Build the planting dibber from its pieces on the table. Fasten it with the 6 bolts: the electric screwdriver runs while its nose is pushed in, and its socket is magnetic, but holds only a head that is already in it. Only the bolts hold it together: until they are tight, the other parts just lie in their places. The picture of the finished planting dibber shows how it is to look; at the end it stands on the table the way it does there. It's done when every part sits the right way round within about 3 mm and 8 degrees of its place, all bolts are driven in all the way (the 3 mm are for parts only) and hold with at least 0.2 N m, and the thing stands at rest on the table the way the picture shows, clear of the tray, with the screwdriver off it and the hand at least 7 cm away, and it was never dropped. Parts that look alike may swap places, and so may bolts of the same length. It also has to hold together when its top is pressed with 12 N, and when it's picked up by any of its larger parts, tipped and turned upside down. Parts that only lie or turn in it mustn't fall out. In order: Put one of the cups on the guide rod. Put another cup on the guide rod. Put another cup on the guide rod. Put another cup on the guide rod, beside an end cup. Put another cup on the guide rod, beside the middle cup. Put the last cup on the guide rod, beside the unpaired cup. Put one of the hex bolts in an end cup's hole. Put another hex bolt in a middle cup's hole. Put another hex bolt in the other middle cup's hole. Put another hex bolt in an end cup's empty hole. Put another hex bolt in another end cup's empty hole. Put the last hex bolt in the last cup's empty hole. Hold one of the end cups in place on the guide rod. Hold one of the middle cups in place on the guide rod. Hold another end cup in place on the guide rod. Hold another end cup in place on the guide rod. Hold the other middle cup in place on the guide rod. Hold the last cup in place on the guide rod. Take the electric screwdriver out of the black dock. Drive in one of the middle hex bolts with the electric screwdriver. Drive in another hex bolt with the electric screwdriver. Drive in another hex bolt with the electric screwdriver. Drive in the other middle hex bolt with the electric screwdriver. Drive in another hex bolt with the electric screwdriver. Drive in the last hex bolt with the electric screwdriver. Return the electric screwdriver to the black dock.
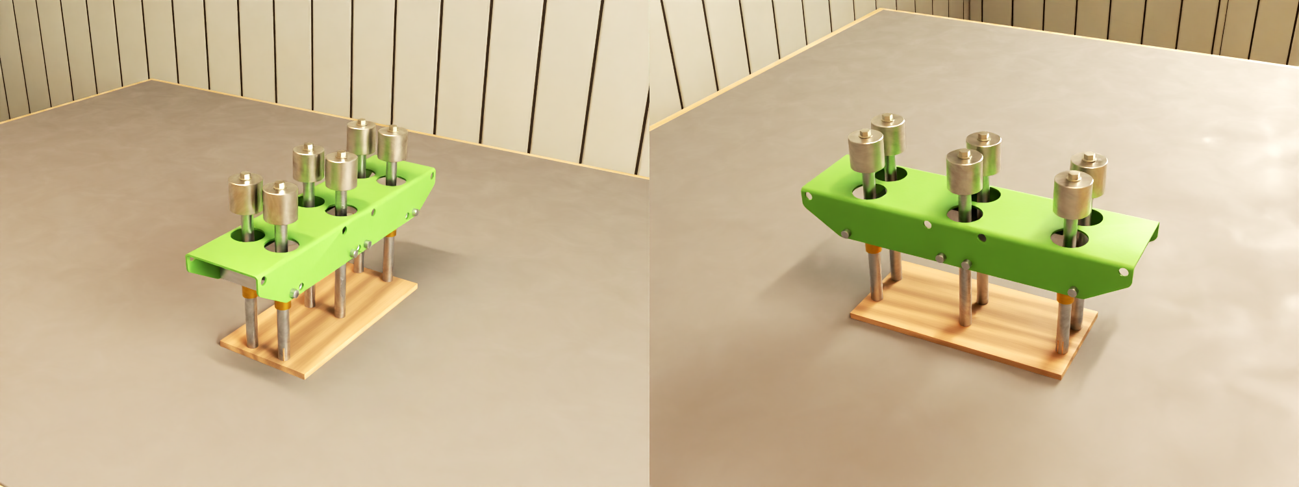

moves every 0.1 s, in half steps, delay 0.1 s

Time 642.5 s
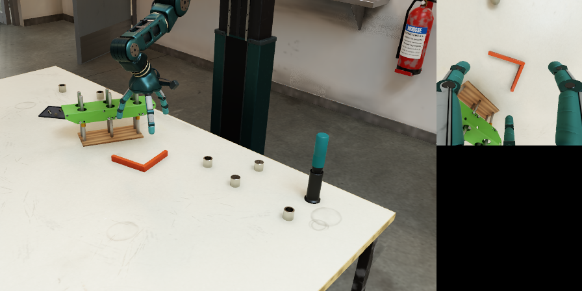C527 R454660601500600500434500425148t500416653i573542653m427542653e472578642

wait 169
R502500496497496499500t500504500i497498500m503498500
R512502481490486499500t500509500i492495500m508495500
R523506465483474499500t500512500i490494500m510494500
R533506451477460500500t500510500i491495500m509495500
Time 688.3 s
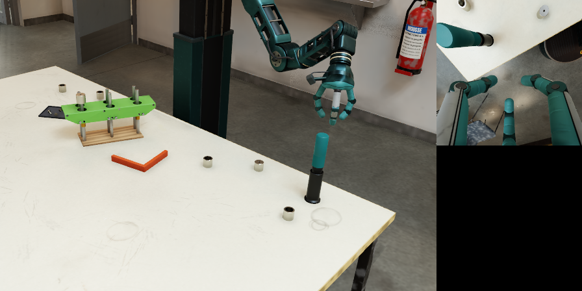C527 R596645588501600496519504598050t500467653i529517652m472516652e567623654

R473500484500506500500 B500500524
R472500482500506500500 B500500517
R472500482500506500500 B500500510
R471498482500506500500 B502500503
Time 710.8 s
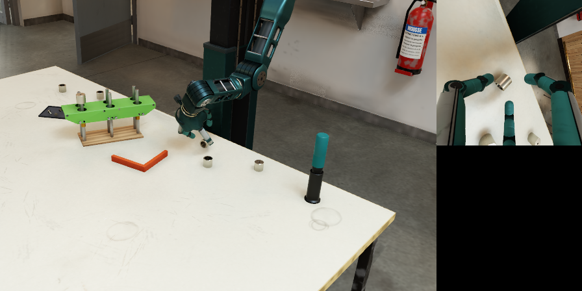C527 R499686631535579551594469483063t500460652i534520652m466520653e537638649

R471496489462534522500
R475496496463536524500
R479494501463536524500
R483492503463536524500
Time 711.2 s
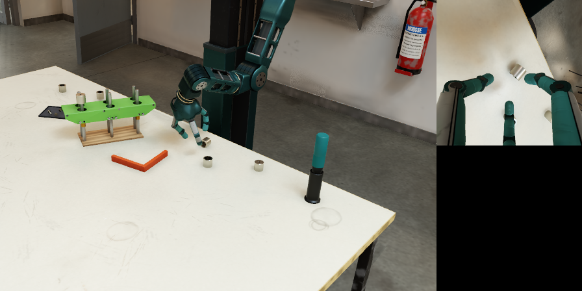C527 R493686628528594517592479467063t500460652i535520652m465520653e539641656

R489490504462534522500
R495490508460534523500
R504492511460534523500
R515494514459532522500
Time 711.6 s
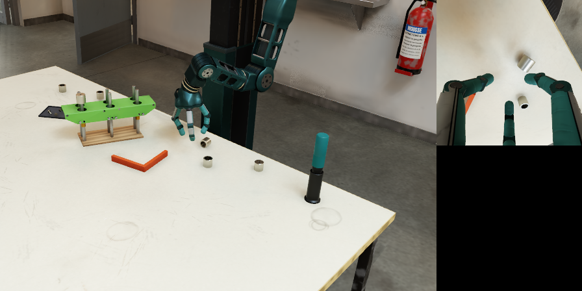C527 R490684628511598484584482450064t500460652i535520652m465520653e546646666

R526496517458532520500
R531498521460532519500
R536498525458532520500
R539498526457532518500
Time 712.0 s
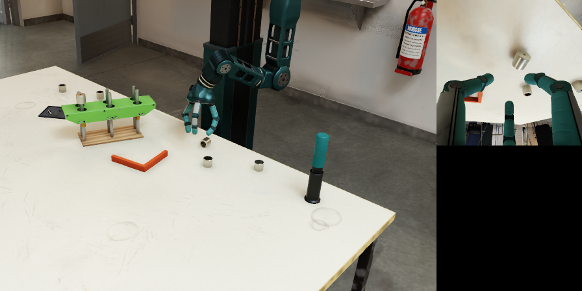C527 R495682631489589455574477437064t500460652i535520652m465520653e563649680

R537502523457530518500
R528506520457528518500
R520512514459524517500
R512518509467520515500
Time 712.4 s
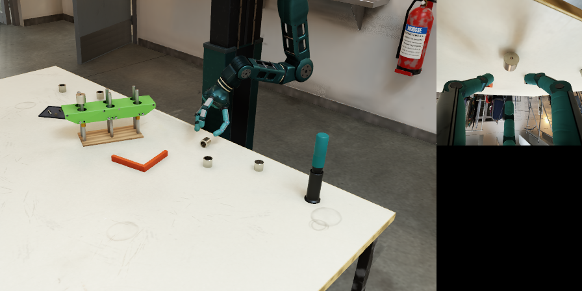C527 R502682635467568434563464431064t500460652i535520652m465520653e585645694

R505518504477514511500
R501514502483508507500
R500508500490504503500
R500502500497502502500
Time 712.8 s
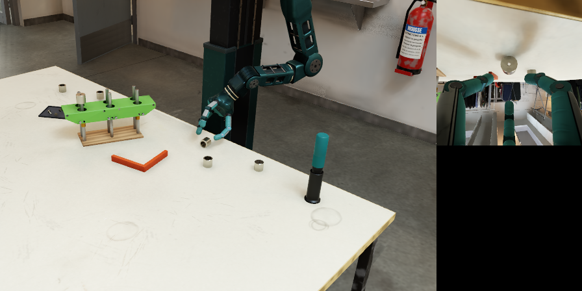C527 R502685636456553428560457432064t500460652i535520652m465520653e595641699

R500500500
hold
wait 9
R500502500t500503500i498499500m503499500
R499514503500498500500t500505500i496498500m504497500
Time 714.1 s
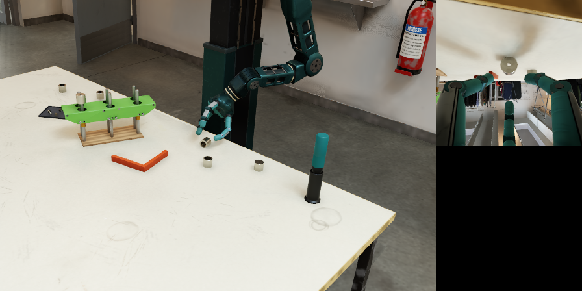C527 R502685636455553428560457432064t500460652i535520652m465520653e595640699

R499526503502496499500
R501528502t500502500
R501526502t500506499i492495498m508495498
R501522502t500511497i486492495m514492495
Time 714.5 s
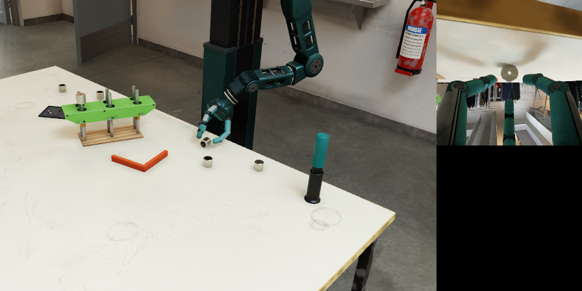C527 R502690636457553427561458433055t500464652i531518652m469518652e595641697

R500518500t500514496i483490494m517490494
R500510500t500497501i504503502m495503502
R500504500t500492503i511506504
Rt500490503i513507504m488507504
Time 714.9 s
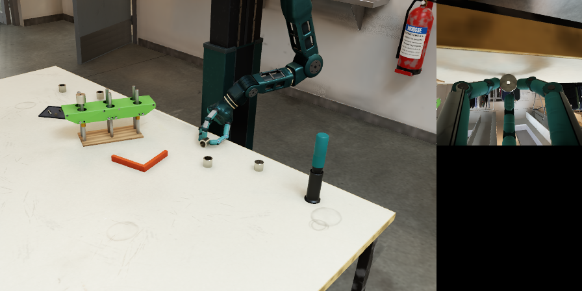C527 R502693636457553427561458433030t500473650i520512649m482510648e595641697

Rt500501501i500500501m501499501
Rt500510500i490494500m510494500
Rt500513500
Rt500513500i489494500m511494500
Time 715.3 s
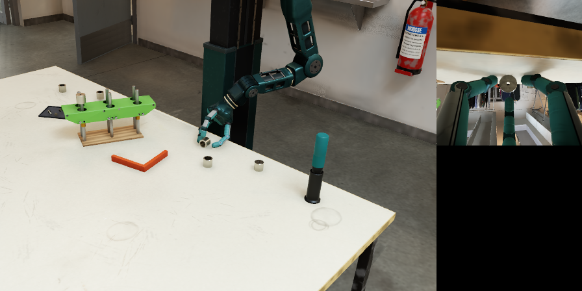C527 R502693636457554427561458433044t500469653i527516653m475514653e595641697

Rt500510500i494497500
Rt500504497i492496496m505497497
Rt500508495i485491492m508495494
Rt500511493i480489488m511494492
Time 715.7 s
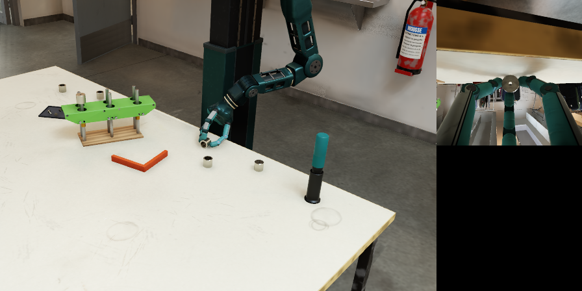C527 R502693636457554427561458433027t500478654i523513655m485508652e595641697

Ri483490491
Rt500513494m506496497
hold
hold
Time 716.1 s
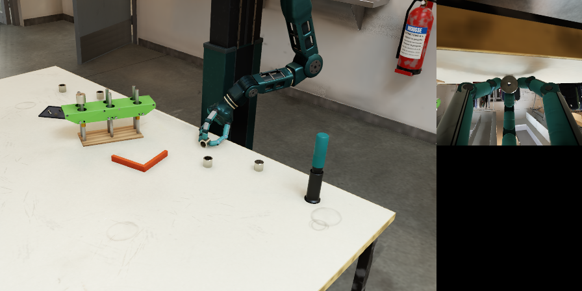C527 R502693636457553427561458433023t500476653i521512652m489506648e595641697

hold
Rm505497497
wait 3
Ri484490492m505497498
Ri484490492
Ri484490492
Ri484490492
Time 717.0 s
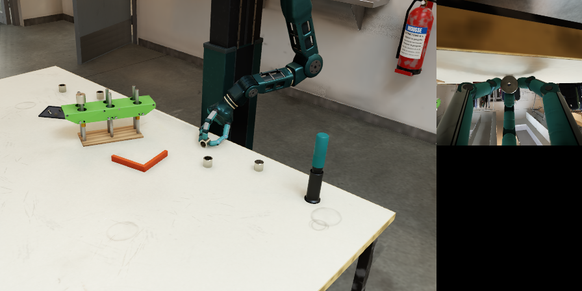C527 R502693636457553427561458433023t500476653i521512652m489506649e595641697

Ri484490492
Ri484489492m504497498
Ri484489492
Ri484489492
Ri484489491
R500496500i484489491
R497480502502498499500i484489491m504497498
R487460501509496499500i485489491
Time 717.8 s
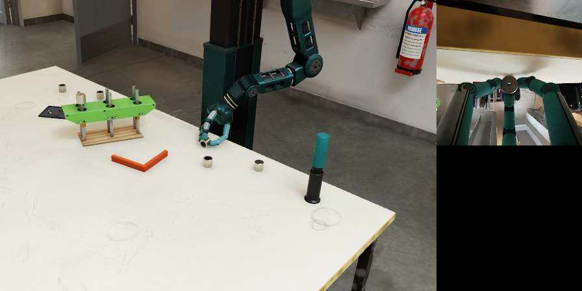C527 R502693636457554427561458433023t500476652i521512652m489506649e595641697

R462448499520492498500i485489491m503497498
R440442496530486496500i485489492
R422440497537482497500i485488492
R417440500542480496500t500514494i485488492
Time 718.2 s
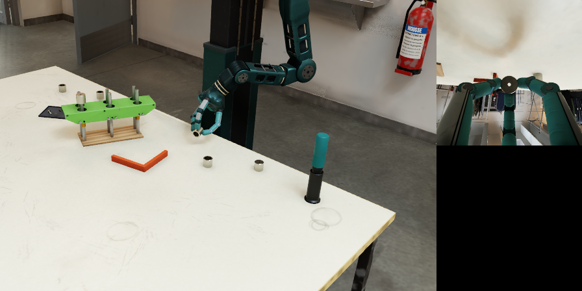C527 R493682637464566434565468431023t500476652i521512652m489506649e588644692

R418442502542480496500i485488492
R420446503542482496500i485488492m503498499
R423450504544482495500i485488492m503498499
R422450502544482495500i485488492
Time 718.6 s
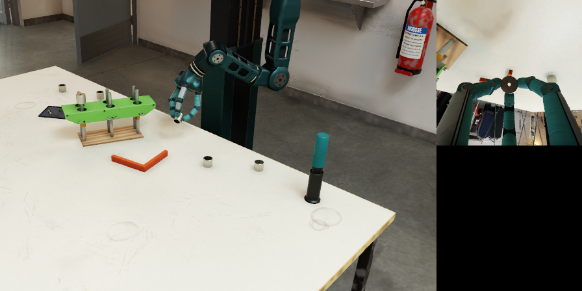C527 R476671638474585454574487434023t500477652i521512652m489506649e562649680

R421448500544480495500i485488492
R418448499542480496500i485488491
R418452499542482496500i485488491
R419456501542482496500i485487492
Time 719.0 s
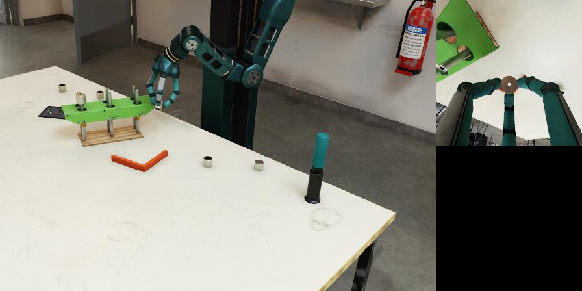C527 R459661639482596479583504444023t500477652i521512652m489506649e536643667

R422458502542482496500i486487492
R422462502542480496500i486487492
R421464500542480496500i486487492m502498499
R423468499540482497500i486487492m502498499
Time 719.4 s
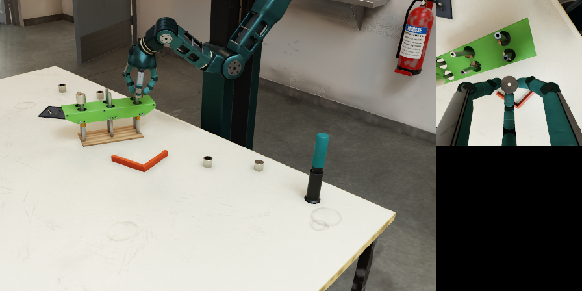C527 R442652640487599508590515460023t500477652i521512652m489506649e518632656

R425474498541482499500i486487492m502498499
R427482499538482498500i486487492m502498499
R436494501534484499500i486487492m502498499
R447506501528486500500i486487492m502498499
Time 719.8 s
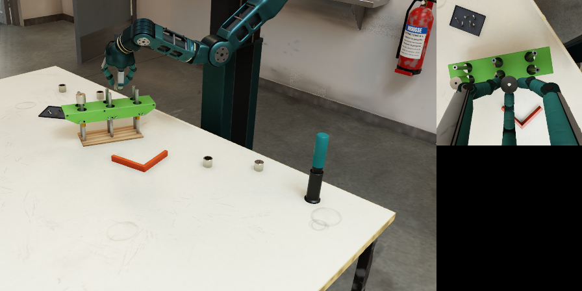C527 R426647641487593535595521478023t500477652i521512652m489506649e506618648

R468518500517490502500i486487492m502498499
R486522499507494500500i486487492m502498499
R495514499t501514493i486487492m502498499
Rt501514493i486487492m502498499
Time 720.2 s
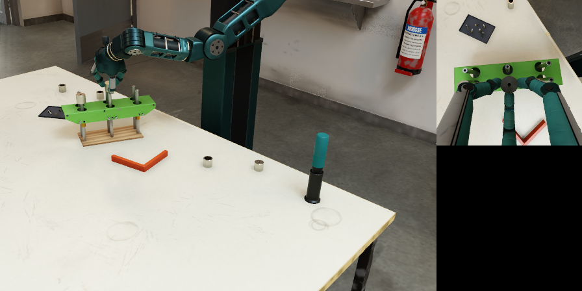C527 R420650641486588545596523486023t500477652i521512652m489506649e502611645

Ri486487492m502498499
Rt501514494i486487492m502498499
Rt501514494i486487492m501498499
Rt501514494i486487492m501498499
Rt501514494i486487492m501498499
R501500502t501514494i486487492m501498499
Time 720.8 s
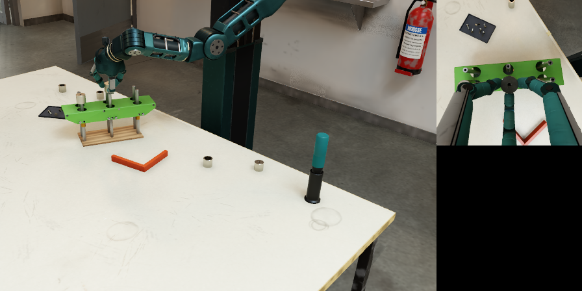C527 R420650641485588545596523486023t500477652i521512652m489507649e502611645

Rt501514494i486486492
Rt501514494i486486492
Rt501514494i486486492
Rt501514494i486486492
Rt501514494i486486492m501498500
Rt501514494i486486492m501499500
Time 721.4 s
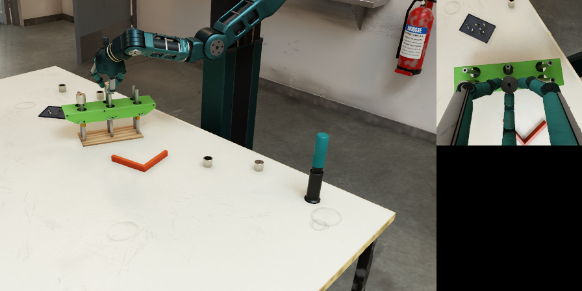C527 R420651641485588545596523486023t500477652i521512652m489507649e502612645

R500502500t501514494i486486492m501499500
R502508499496500500500t501514494i486486491m501498499
R503514501493500500500t501514494i486486491m501498499
R501522502495500499500t501514494i486486491m501498499
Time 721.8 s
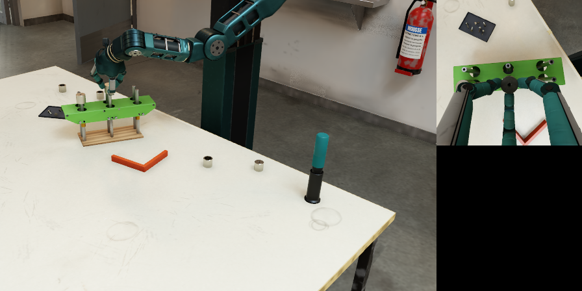C527 R420652641485589543596523486023t500477652i521512652m489507650e502612646

R498528501497500499500t501514494i486486492
R500528500t501514494i486486492m501499500
R503520501t501514494i486486492
R503510501t501514494i486486492
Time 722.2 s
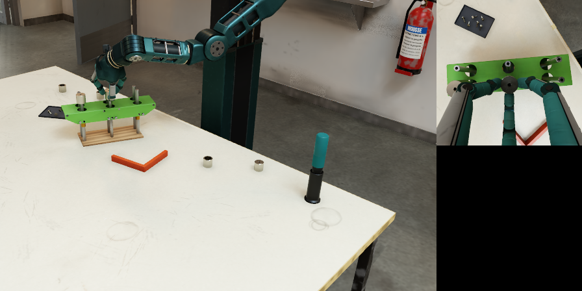C527 R420657641486590541596522485023t500477652i521512652m488507650e503613647

Ri486486491m501499499
Ri486486491m501499499
Ri486486491m501499499
Rt501514494i486486492m501499500
Rt501514494i486486492m500499500
